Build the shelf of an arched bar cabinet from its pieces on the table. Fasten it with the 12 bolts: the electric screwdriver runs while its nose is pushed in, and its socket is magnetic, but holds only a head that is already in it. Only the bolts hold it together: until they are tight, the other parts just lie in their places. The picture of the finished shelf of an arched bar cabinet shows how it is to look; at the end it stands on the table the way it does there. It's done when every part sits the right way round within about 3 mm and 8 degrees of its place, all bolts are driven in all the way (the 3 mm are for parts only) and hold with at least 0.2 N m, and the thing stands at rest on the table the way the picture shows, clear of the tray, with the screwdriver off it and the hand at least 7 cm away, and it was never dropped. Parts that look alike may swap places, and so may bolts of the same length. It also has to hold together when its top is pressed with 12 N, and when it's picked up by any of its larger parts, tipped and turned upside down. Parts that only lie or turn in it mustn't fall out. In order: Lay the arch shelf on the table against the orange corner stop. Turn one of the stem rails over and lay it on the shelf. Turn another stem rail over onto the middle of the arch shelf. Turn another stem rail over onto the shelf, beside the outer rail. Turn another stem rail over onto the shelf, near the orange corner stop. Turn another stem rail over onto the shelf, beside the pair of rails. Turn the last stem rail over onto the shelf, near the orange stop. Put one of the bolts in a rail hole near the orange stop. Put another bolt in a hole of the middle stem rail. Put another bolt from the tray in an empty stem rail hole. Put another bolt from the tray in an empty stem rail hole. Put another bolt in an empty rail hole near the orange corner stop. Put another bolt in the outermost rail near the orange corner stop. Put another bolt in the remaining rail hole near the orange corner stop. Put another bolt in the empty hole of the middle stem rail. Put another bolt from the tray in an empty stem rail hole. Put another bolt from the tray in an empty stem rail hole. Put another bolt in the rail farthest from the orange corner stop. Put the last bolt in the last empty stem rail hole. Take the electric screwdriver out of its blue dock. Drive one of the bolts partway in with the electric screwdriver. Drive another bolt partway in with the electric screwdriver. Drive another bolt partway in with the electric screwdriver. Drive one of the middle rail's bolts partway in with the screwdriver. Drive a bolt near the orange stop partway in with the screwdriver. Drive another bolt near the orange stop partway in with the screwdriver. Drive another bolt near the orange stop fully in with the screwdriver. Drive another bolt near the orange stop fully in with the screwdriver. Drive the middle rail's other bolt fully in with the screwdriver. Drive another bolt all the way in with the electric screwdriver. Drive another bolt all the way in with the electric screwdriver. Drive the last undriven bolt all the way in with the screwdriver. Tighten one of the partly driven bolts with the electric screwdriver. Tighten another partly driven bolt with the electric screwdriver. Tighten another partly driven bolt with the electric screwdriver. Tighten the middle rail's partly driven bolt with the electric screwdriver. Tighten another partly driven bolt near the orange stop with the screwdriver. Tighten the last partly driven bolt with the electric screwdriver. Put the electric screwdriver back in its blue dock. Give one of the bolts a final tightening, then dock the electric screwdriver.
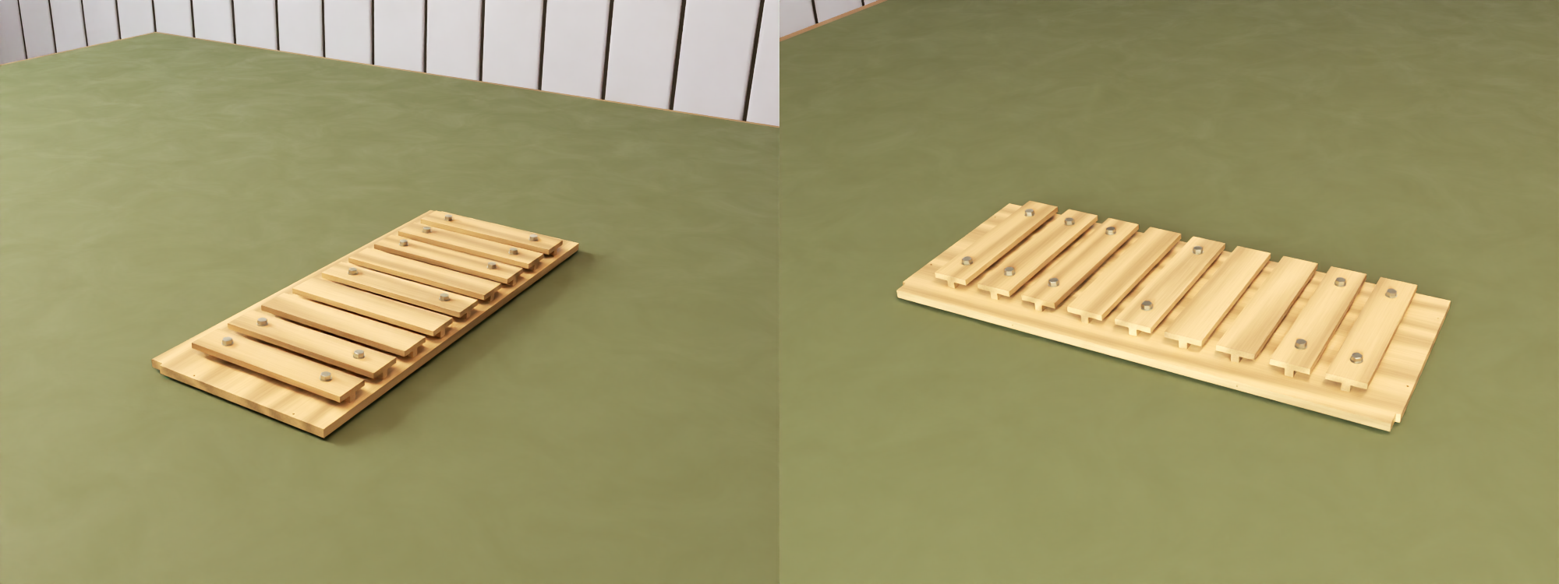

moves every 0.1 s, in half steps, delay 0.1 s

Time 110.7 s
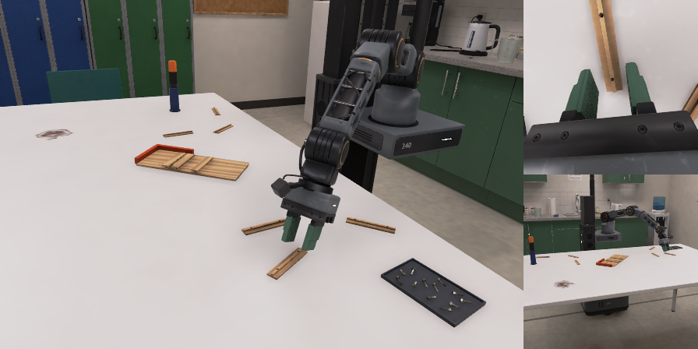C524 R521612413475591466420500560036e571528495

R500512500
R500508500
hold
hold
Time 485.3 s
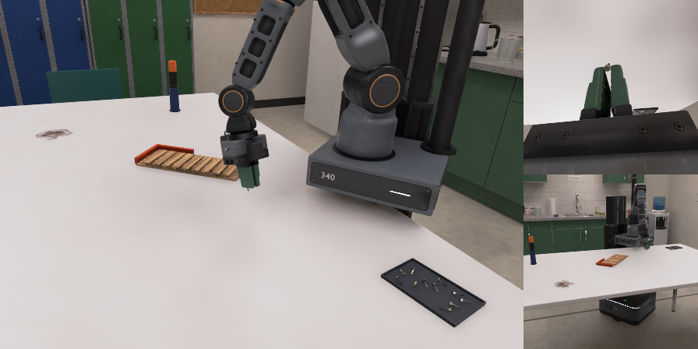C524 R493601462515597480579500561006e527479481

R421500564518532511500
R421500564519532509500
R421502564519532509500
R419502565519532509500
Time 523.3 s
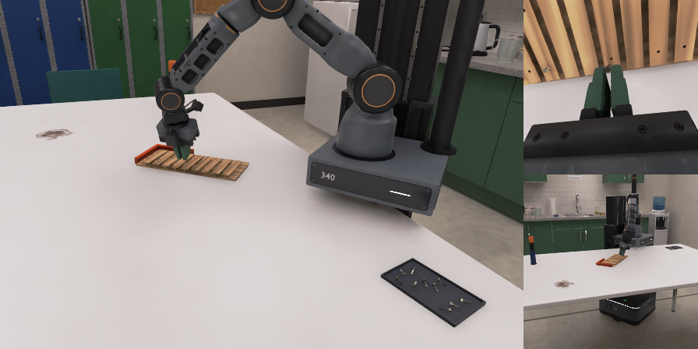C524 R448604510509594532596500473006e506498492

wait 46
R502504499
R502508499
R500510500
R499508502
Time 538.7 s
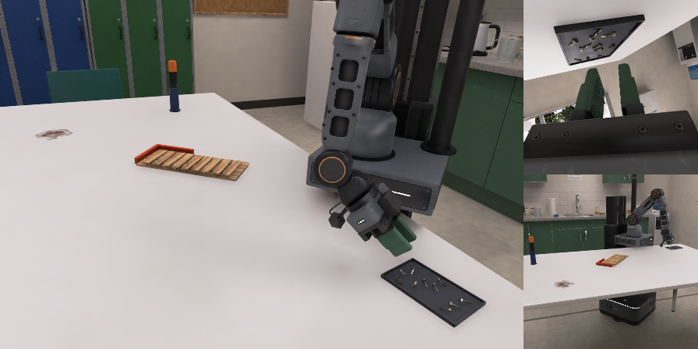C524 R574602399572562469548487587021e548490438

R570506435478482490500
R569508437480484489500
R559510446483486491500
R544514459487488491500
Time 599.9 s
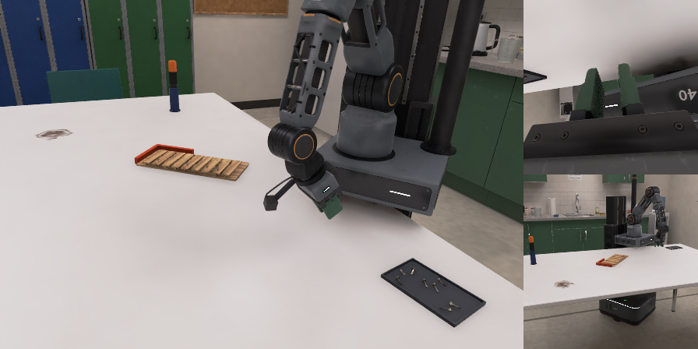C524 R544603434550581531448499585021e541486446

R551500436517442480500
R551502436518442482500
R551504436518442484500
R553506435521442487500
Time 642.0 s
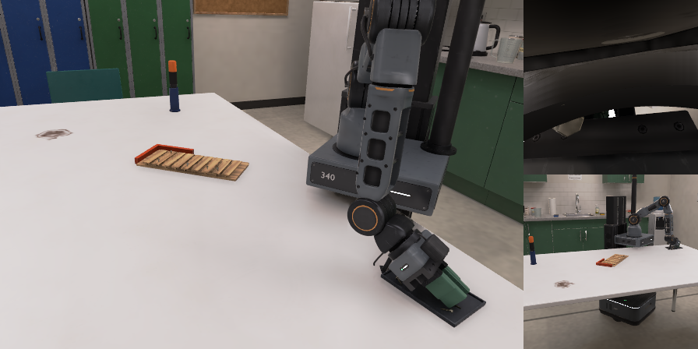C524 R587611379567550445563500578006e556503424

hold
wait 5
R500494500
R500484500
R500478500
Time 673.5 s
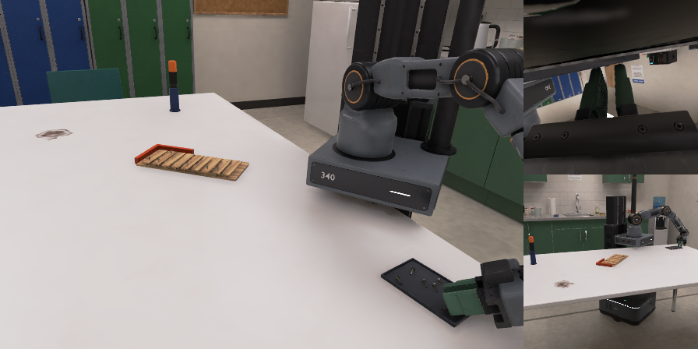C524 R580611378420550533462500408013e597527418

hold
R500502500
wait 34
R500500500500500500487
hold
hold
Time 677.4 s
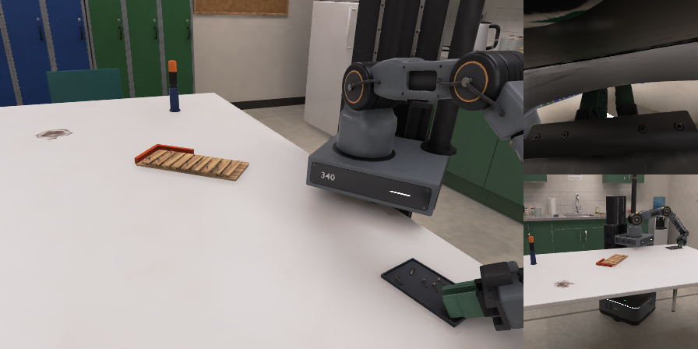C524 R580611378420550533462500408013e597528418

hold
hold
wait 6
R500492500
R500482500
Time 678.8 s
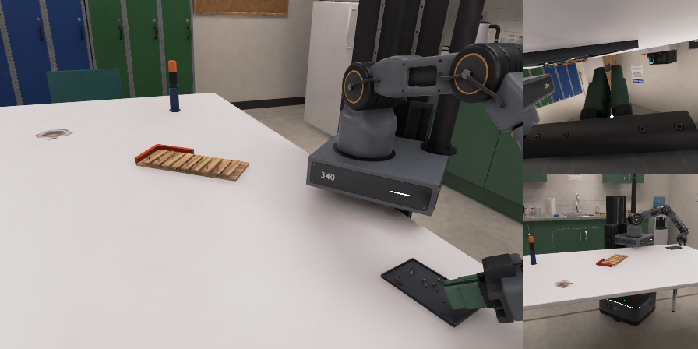C524 R580607378420550533462500408006e596523419

R470494532498510492500
R456490547495514489500
R441488560494518487500
R433488569493520485500
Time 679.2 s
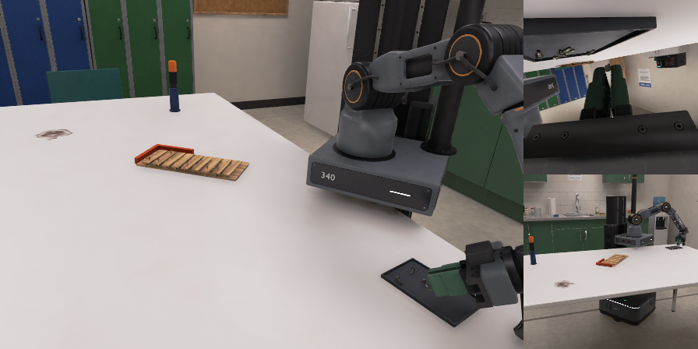C524 R572605386426556537455499411006e590512421

R431488574491522484500
R431488574491522484500
R431488574490522486500
R429490574490522486500
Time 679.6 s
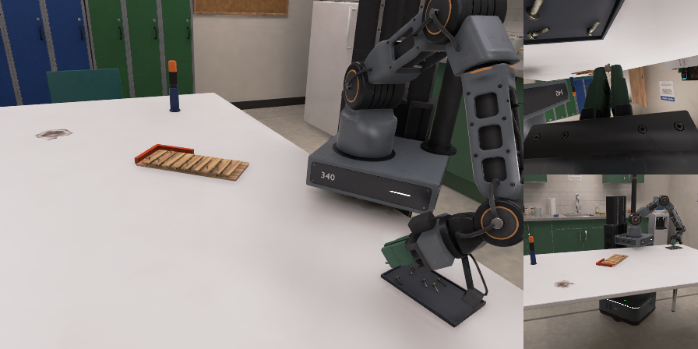C524 R557603402440566544441500419006e577498427

R429492574490522486500
R430494572490522486500
R430496572488520487500
R431496574486520488500
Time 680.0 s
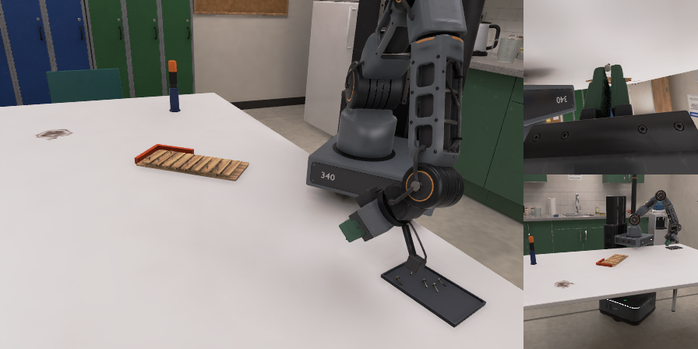C524 R541601418455576547428500430006e564488436

R431498574486522490500
R428498572486522490500
R430498572486520490500
R431498576487520491500
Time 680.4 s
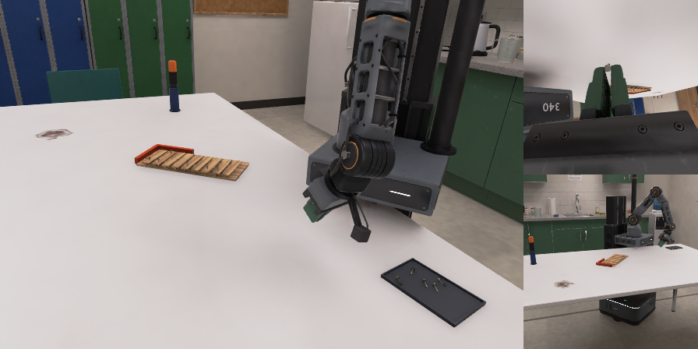C524 R526601434469584544418500443006e551481447

R431498576487520491500
R431498574485520492500
R431498574484522495500
R431498574484522495500
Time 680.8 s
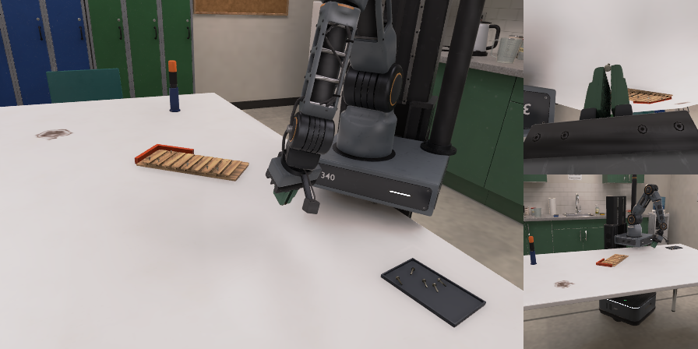C524 R511601450482591538410500456006e541478460

R429500574486520494500
R427500575486520494500
R429500574484520496500
R429498574484522496500
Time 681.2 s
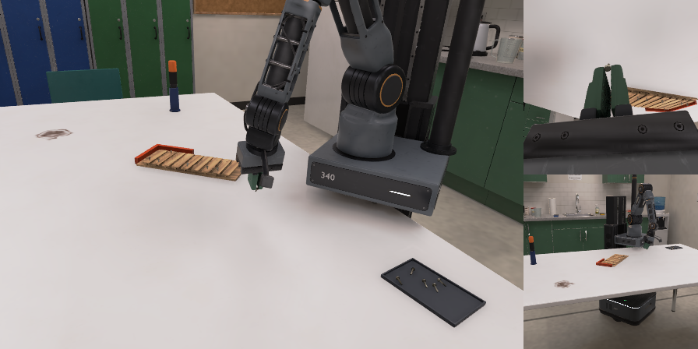C524 R496601467492596528404500471006e533478472

R429498576484522496500
R431500574482520497500
R431502574483520499500
R431502574483520499500
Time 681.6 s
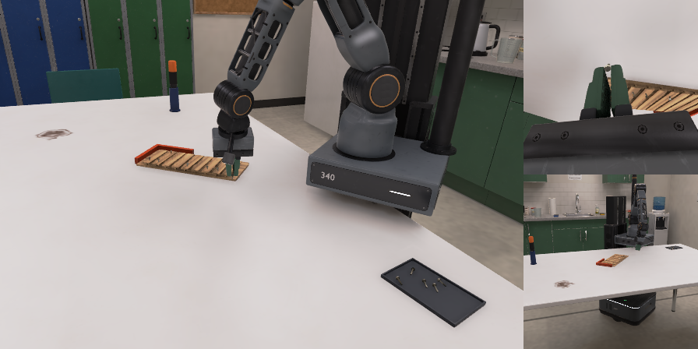C524 R481601483498599516401500487006e525480483

R429500576483522499500
R432500577483522499500
R433502575484520501500
R434502572484520503500
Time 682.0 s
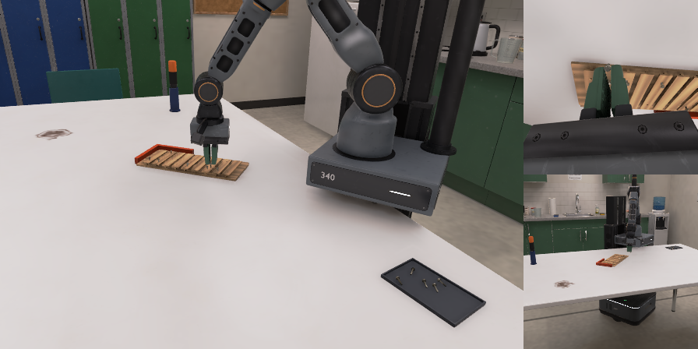C524 R466601500501600503400500503006e517486495

R434502572482522503500
R435502574482522503500
R436500576482520503500
R435500574485520505500
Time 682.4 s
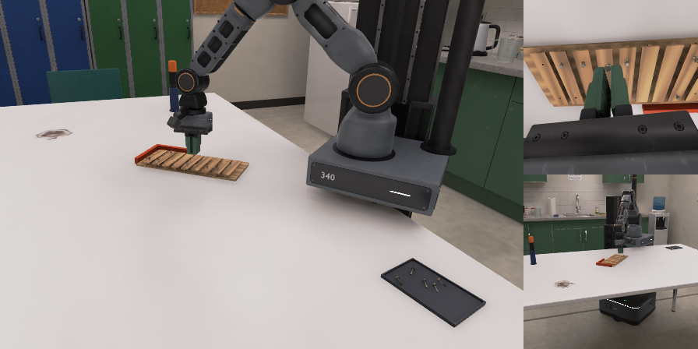C524 R452602516498599489402500519006e511494506

R435500574485522505500
R436500572483522505500
R436500570483520507500
R438502565485520507500
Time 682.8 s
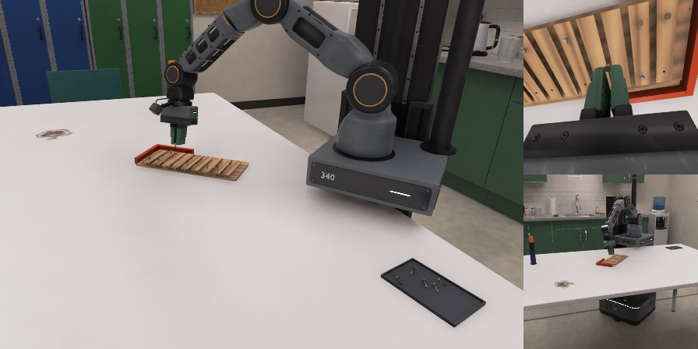C524 R437601532492597477406500534006e505507517

R449502553487518506500
R462502541492512507500
R476506524495506506500
R488514510499504502500
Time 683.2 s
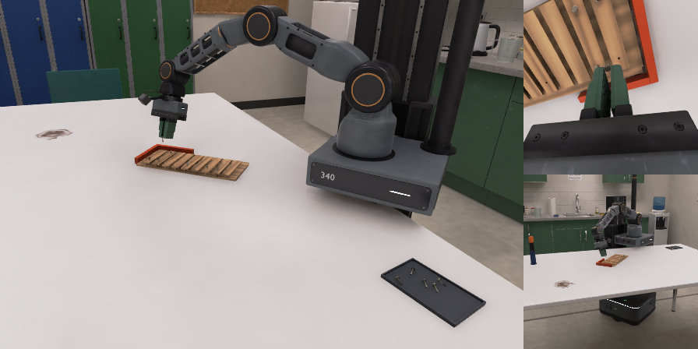C524 R427602542485594471410500544006e503518523

R496512501500502500500
hold
hold
hold
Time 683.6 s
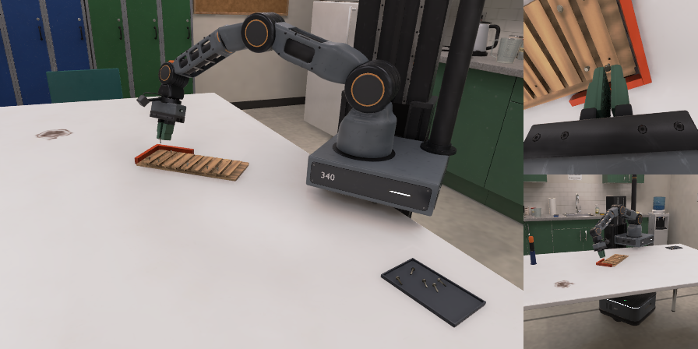C524 R426604543485594470411500545006e502520523

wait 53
R500502500
R500506500
R500508500
R499508498
R501510498
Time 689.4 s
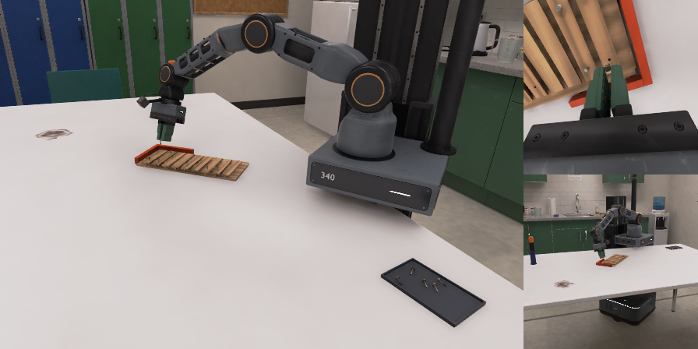C524 R426605543485594470411500545006e502521523

R502510499
R502510499
R502510499
R500510500
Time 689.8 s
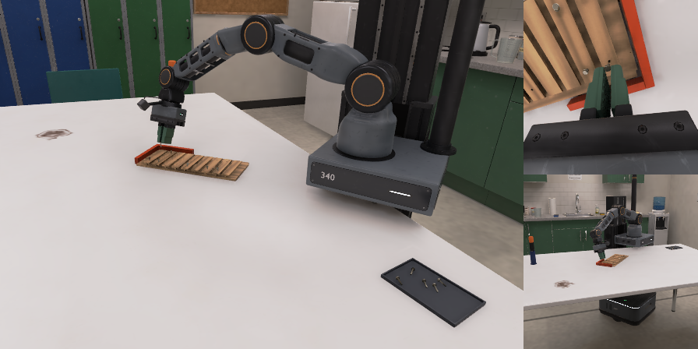C524 R427607543485594470411500545006e502522523

R500510500
R500510500
R500508500
R500506500
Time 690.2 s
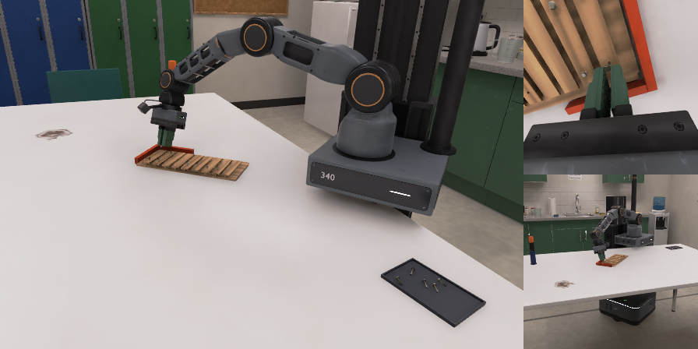C524 R427609543485594470411500545006e501523523

R500506500
R502506499
R500504500
R500504500
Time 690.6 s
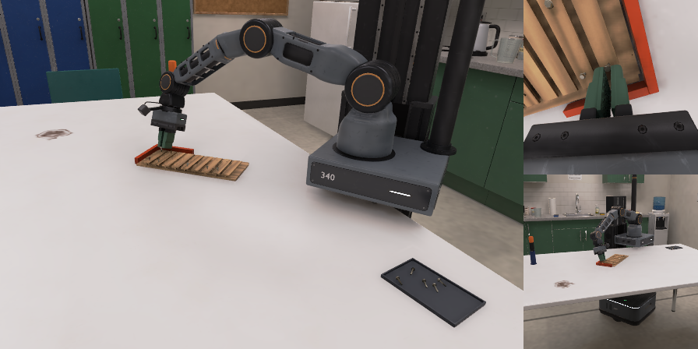C524 R427611543485594470411500545006e501524523

hold
R500504500
R500504500
hold
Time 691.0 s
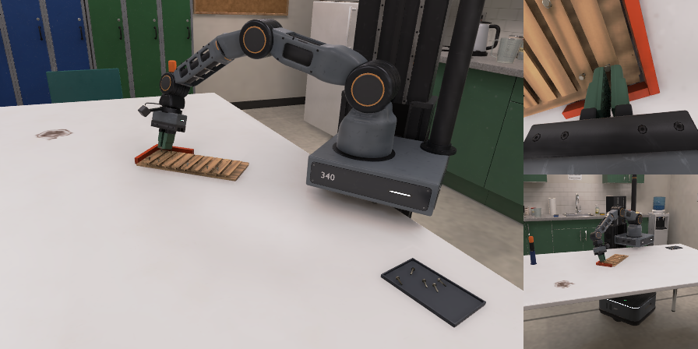C524 R427612543485594470411500545006e501524523

R500502500
hold
hold
hold
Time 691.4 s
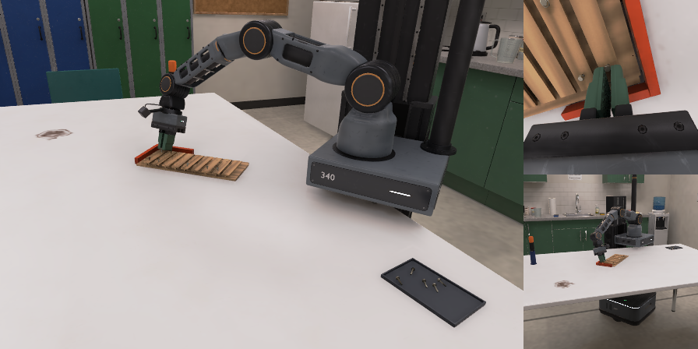C524 R427612543485594470411500545006e501524523

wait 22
R500500500500500500514
R500500500500500500504
hold
hold
hold
hold
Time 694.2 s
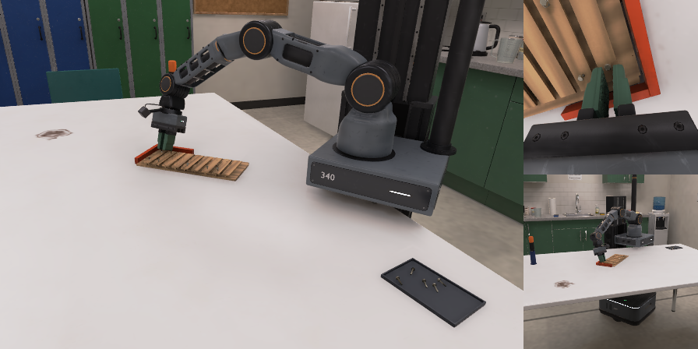C524 R427612543485594470411500545010e501525524

hold
hold
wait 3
R502496499
R502490499
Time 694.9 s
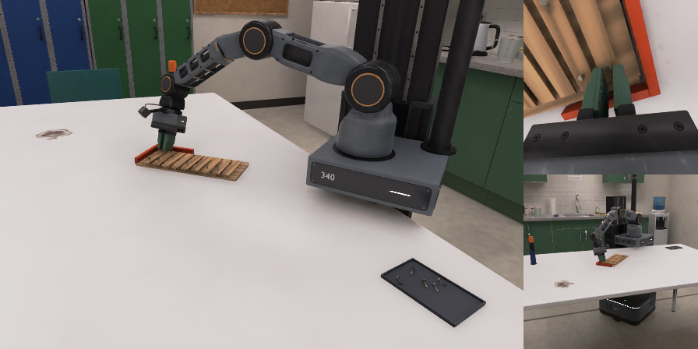C524 R427612543485594470411500545010e501524523

R500480500
R500474500
R500478500
R499486498
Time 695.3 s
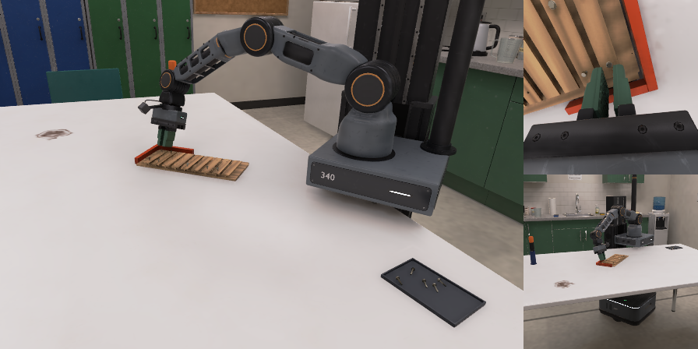C524 R427607543484594470411500546010e502521523

R504492493502502499500
R509496483501506498500
R517496468505512496500
R525498451509518495500
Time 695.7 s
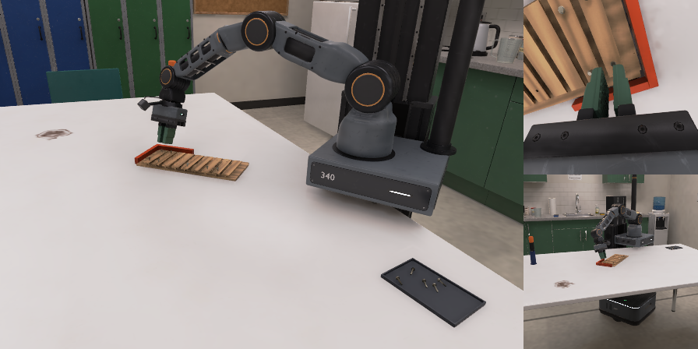C524 R428606540485595472413500548010e503516521

R535496431510524493500
R541496416512528490511
R544496411512530490500
R545496409512532490500
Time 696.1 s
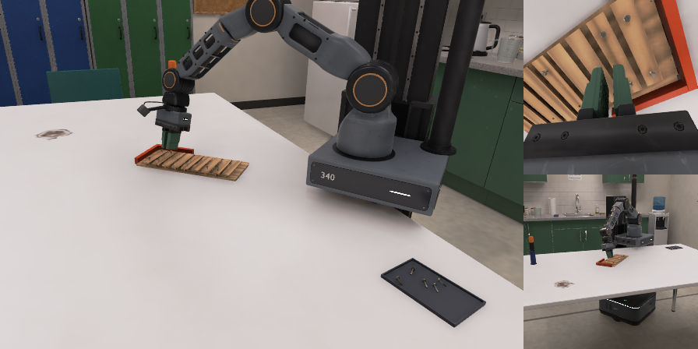C524 R436606524486598483423500564010e506502509

R545494407513532488500
R544494405510532486500
R544496405510532484500
R545496407508534485500
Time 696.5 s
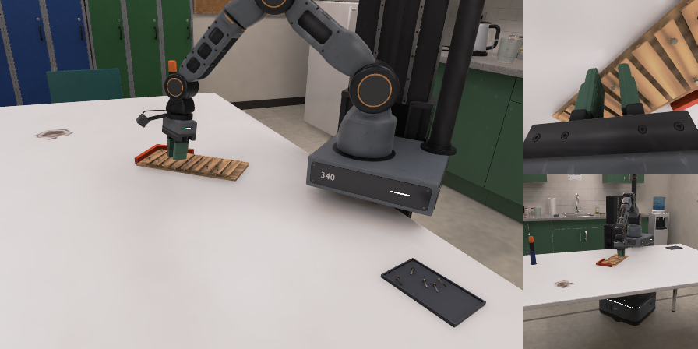C524 R446605504492599494441500581021e509494496

R544496405508534485500
R546496404508532485500
R546496404505532484500
R543496407505534484500
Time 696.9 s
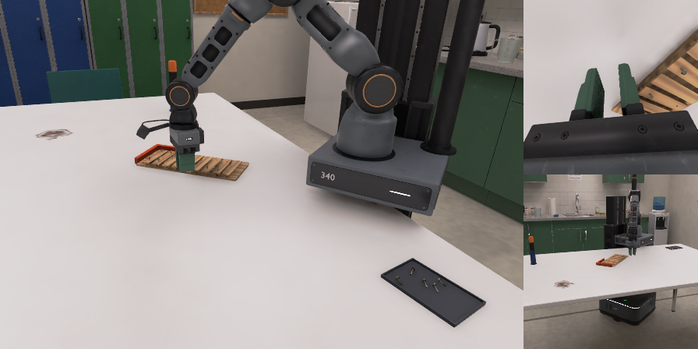C524 R456604483502600501462500593021e512491484

R543496407503534482500
R541496404501532483500
R541496404501532483500
R541496404501534483500
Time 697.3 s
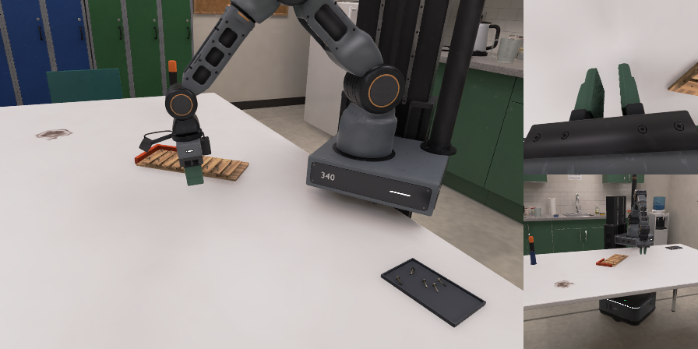C524 R465603462515599502486500599021e514491474

R540496404499534482500
R540496404499534482500
R540496404497532482500
R540496404495532483500
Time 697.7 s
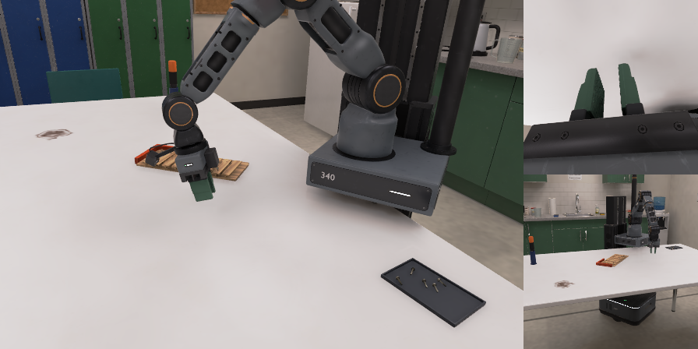C524 R475602441528596498511499599021e515493465

R538496405495534483500
R537496403493534483500
R537496403493534483500
R536496405491534484500
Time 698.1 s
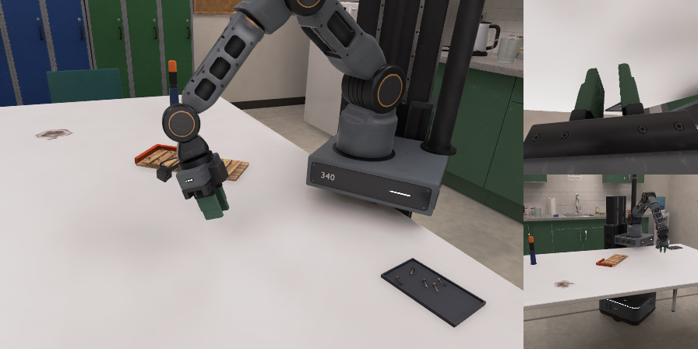C524 R483601421538592486535500594021e517496457

R536496405489534485500
R536496405489532485500
R536496405490534486500
R536496405488534487500
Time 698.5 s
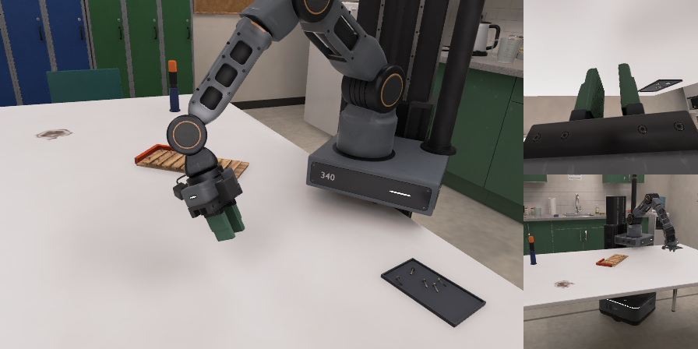C524 R492600400543586471556499583021e519498450

R536496405486534488500
R534496406486534488500
R534496408486534488500
R535496410484534490500
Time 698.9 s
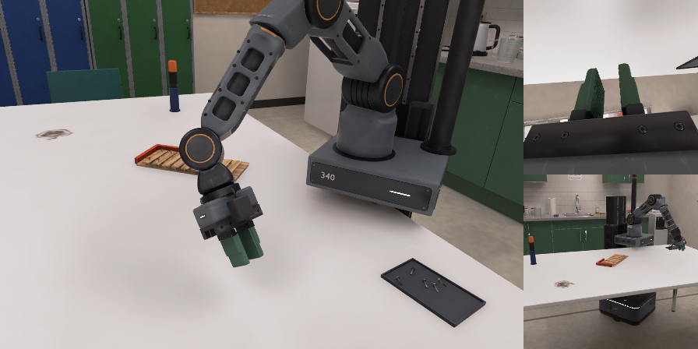C524 R500599380541578454575499566021e523500444

R533496408484534490500
R533496408483534493500
R534496408483534493500
R535496410483534493500
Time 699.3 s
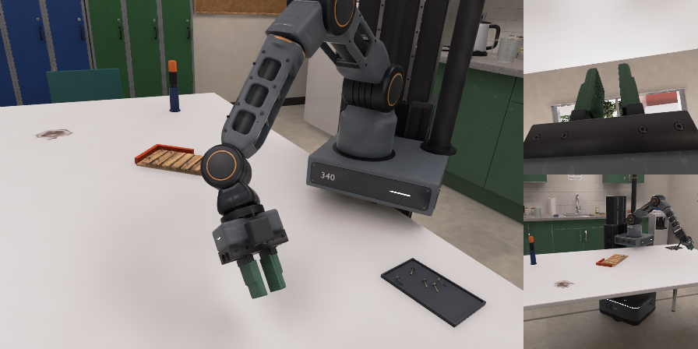C524 R508599360533570437589500546021e529502437

R533498408482534495500
R533498410482534497500
R534496412482534497500
R534494412482534497500
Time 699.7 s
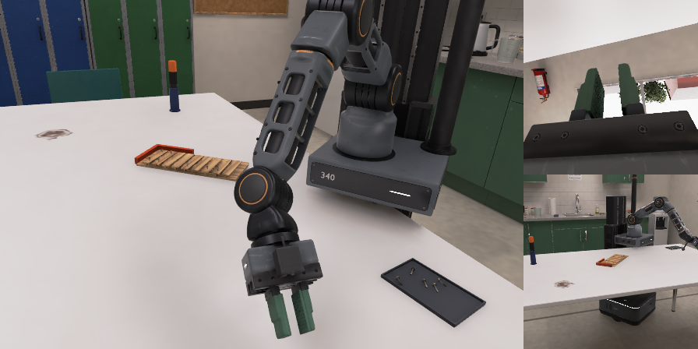C524 R517598341519560422597499523021e537506429

R530498422483530499500
R526498434485526500500
R517498453490520501500
R508498470494514502500
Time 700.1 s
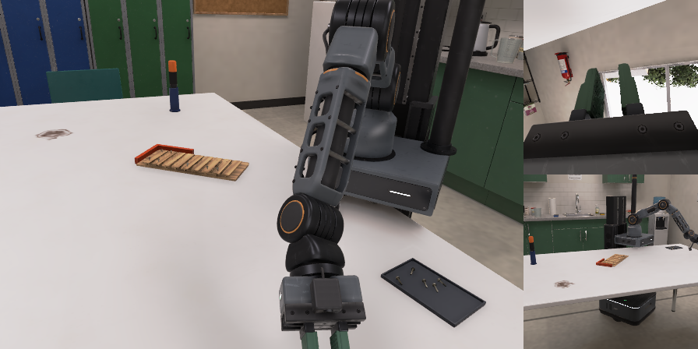C524 R524597325503551414600499503021e544511423

R502498485
R499500496498502501500
hold
hold
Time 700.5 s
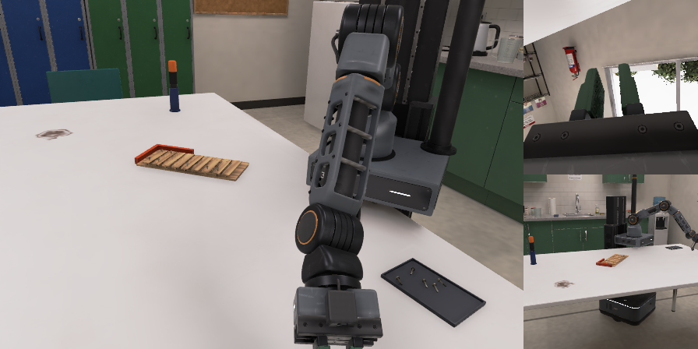C524 R525597322499549413600500499021e545512422

hold
hold
R500500500
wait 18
R494500502 B500500492
R475500508500504500500 B500500479
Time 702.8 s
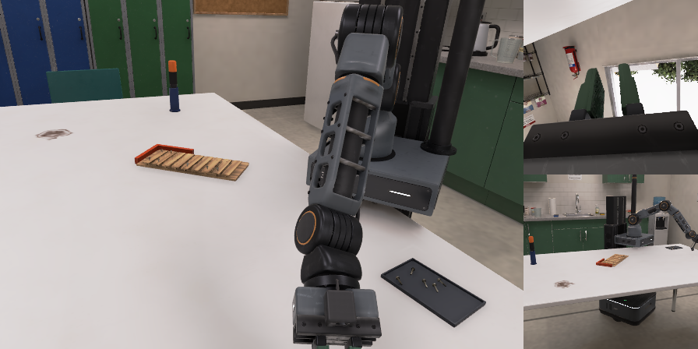C524 R523597323498549413600500498021e544512422

R450500515500508500500 B500500468
R449500518500508500500 B500500470
R483500507 B499500485
R530500489500496500500 B494500498
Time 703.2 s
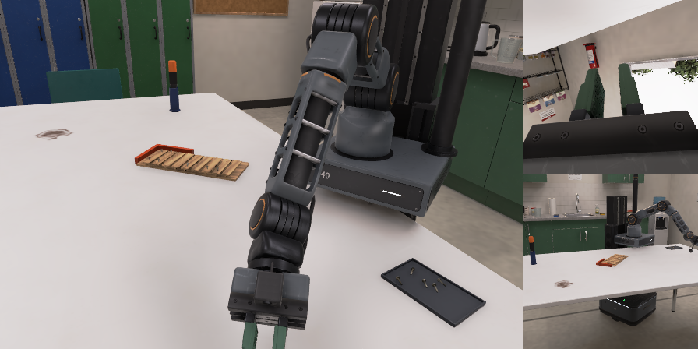C524 R502598331488549414599500486021e535512426

R554498477500492500500 B485500505
R547498483500492500500 B474500505
R527498492 B463500505
R512498498500498500500 B453500505
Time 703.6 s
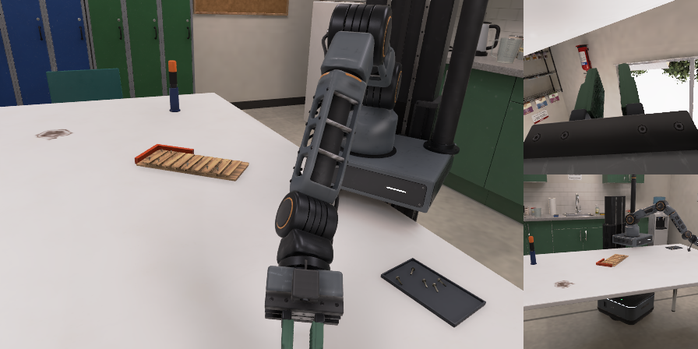C524 R519598335493550413600500492021e546512433

R506498500 B446500506
R506498500 B440500508
R508500498500498500500 B436499509
R508498498 B434499509
